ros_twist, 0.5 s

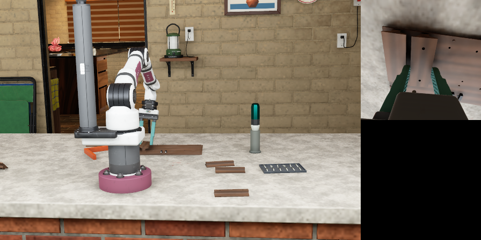R 470 17 35, -26 9 -96, 4 -99 -11, 36. Camera -1460 -347 487, 98 11 -18, 11 -99 -2

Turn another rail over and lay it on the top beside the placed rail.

twist: {linear: {x: 0.000, y: 0.000, z: 0.000}, angular: {x: 0.00, y: 0.00, z: 0.00}}
gripper: {position: 0.051}
